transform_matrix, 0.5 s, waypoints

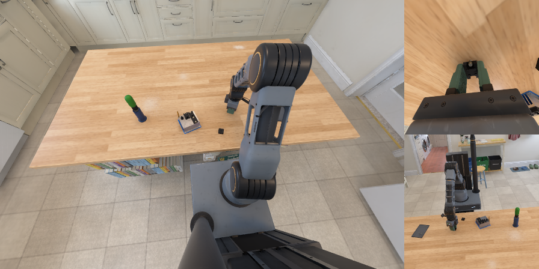R 480 -65 27, 0 0 -100, -90 44 0, 25. Base. Camera 4 159 654, 47 -5 -88, -11 -99 0
matrix: -0.439 -0.899 -0.004 0.480 -0.899 0.439 0.000 -0.065 0.002 0.003 -1.000 0.027; gripper: 0.025
base: 0.000 0.000 0.000

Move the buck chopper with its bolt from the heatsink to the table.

matrix: -0.439 -0.899 -0.004 0.480 -0.899 0.439 0.000 -0.066 0.002 0.004 -1.000 0.022; gripper: 0.000
